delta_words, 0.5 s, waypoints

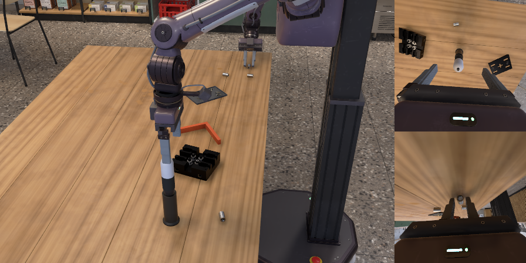R 221 877 1970, -11 71 -70, 99 0 -16, 26. L -80 634 943, 0 100 0, -16 0 -99, 110. Base. Camera 896, -1 53 85, 100 3 0

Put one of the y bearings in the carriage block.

R left 3 up 26 away 1 tipaway 5 ccw 4 tipleft 6 open 8 L right 0 tipaway 0 B500500500
